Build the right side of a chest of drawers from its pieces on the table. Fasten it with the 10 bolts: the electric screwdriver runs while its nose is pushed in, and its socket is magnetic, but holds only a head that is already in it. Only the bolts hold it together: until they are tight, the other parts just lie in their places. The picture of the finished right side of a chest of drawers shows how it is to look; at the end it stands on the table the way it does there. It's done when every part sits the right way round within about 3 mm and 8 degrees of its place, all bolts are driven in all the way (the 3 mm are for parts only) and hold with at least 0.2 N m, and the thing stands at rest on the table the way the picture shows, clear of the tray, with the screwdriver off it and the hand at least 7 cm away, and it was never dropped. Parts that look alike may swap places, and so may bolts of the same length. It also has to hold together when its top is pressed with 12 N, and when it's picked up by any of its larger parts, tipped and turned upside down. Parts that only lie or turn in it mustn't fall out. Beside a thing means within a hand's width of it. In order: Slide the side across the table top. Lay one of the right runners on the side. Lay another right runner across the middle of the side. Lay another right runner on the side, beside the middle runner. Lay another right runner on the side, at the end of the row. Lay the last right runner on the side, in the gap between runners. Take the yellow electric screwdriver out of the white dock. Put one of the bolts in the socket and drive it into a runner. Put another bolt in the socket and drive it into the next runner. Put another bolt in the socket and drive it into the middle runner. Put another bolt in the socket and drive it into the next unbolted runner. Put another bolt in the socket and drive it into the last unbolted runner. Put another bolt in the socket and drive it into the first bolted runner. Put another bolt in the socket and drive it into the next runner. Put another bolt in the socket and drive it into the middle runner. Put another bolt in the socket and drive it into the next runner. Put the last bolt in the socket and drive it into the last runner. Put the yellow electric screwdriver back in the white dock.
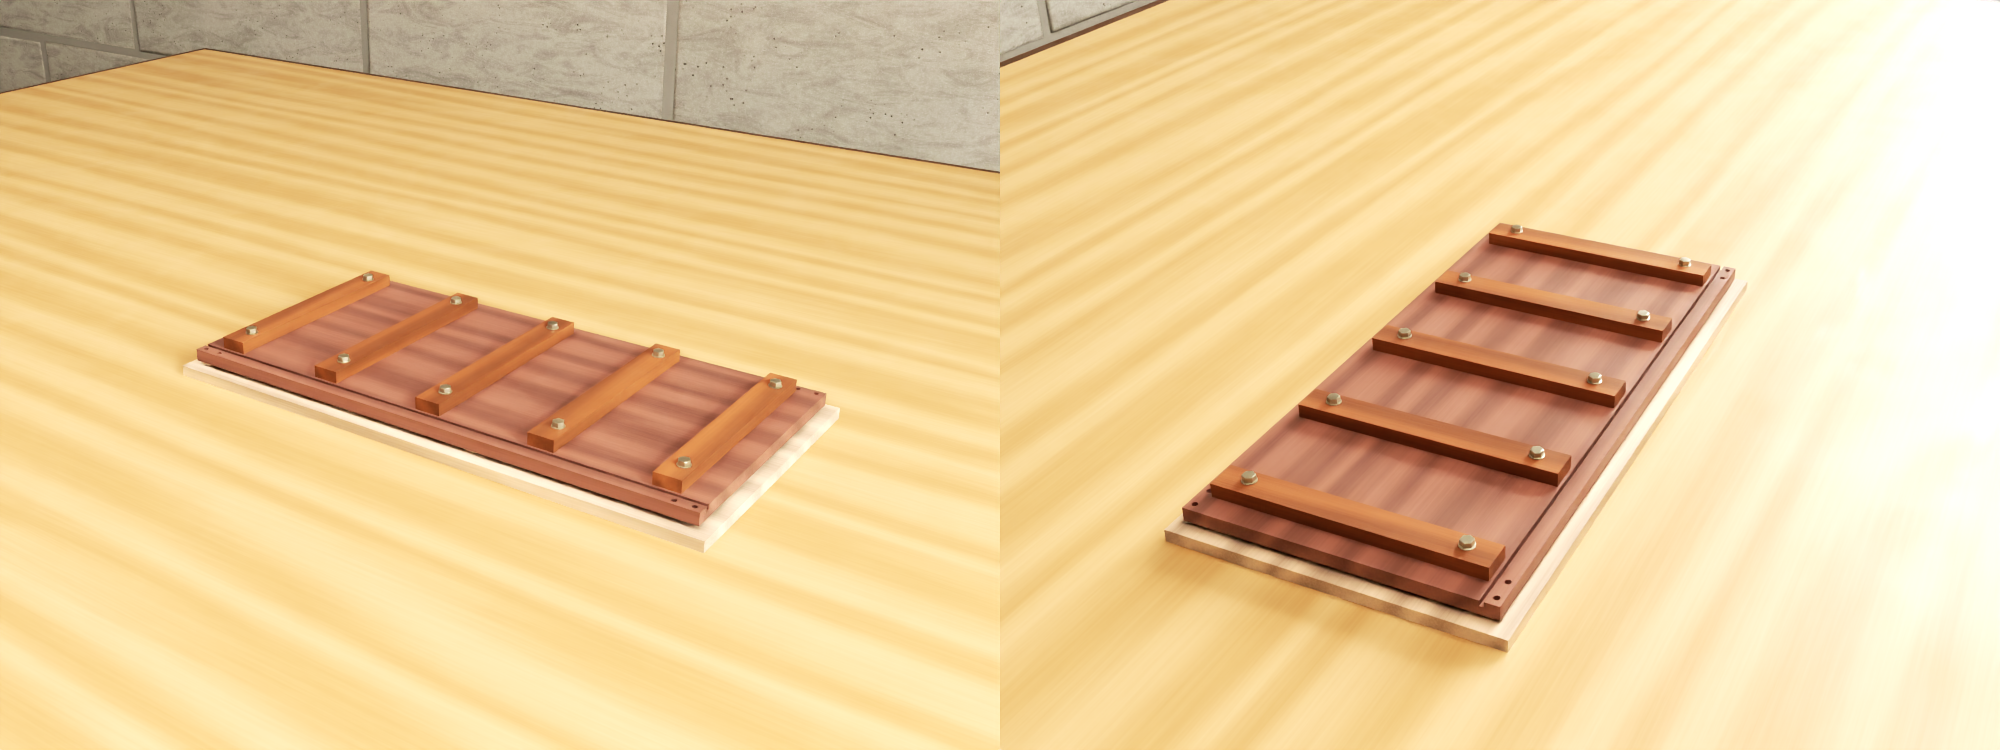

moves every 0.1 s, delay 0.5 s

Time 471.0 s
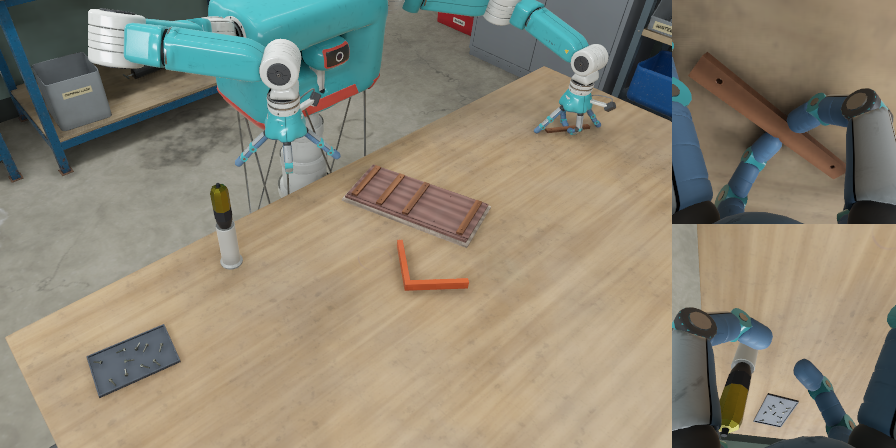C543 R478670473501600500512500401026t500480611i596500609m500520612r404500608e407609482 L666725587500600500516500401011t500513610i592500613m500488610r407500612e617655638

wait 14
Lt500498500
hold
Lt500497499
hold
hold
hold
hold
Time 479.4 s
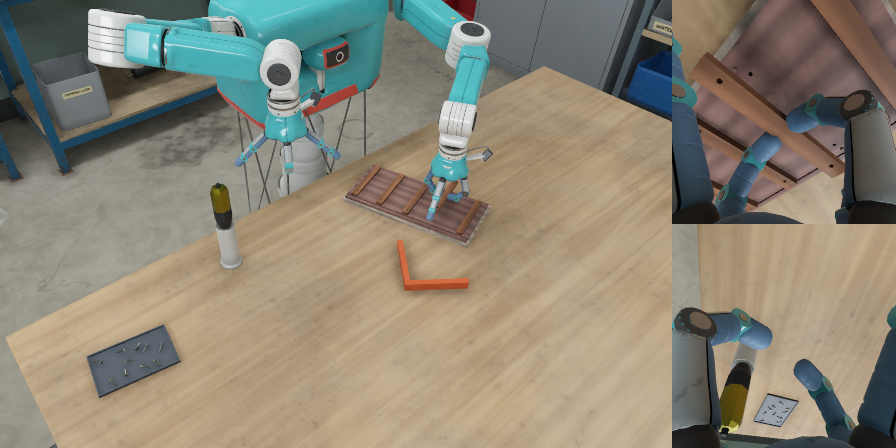C543 R478670473501600500512500401026t500480611i596500609m500520612r404500608e407609482 L566716501500600499586499448011t500512611i588500616m500488611r412500615e582655572

L497508494
L498506497
L500503500499500500500
hold
L499498500
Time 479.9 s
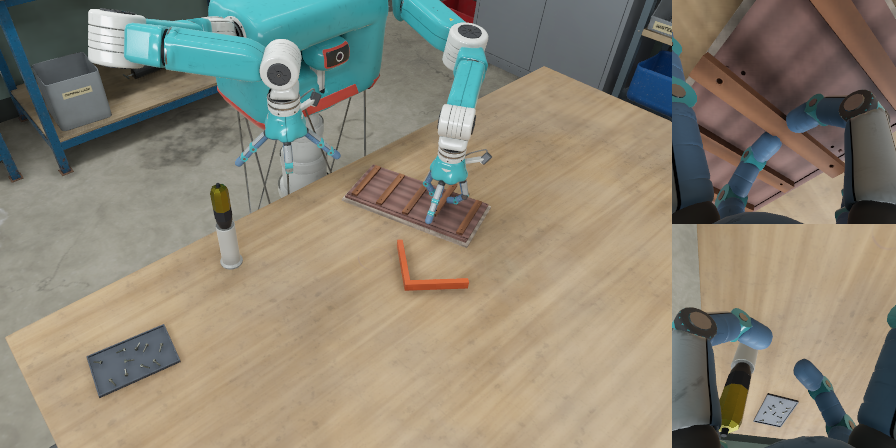C543 R478670473501600500512500401026t500480611i596500609m500520612r404500608e407609482 L565718500500600499586499448011t500512611i588500616m500488611r412500615e580656571

hold
hold
hold
hold
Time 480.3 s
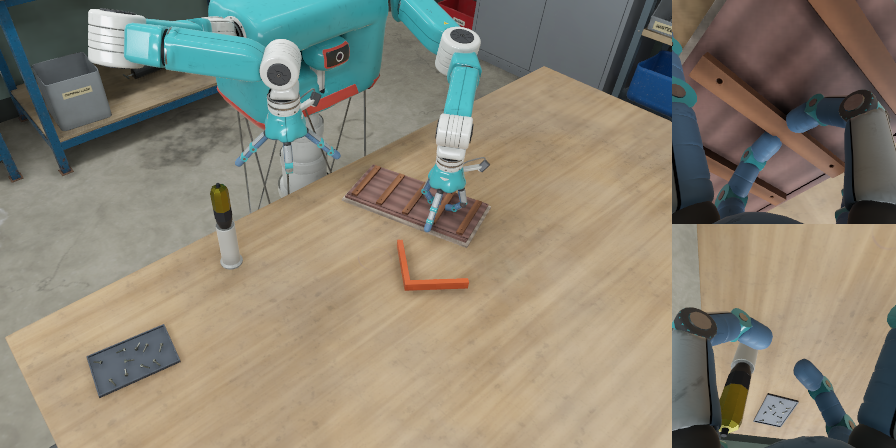C543 R478670473501600500512500401026t500480611i596500609m500520612r404500608e407609482 L565721498501600500586499449011t500512611i588500616m500488611r412500615e576658569

hold
hold
hold
hold
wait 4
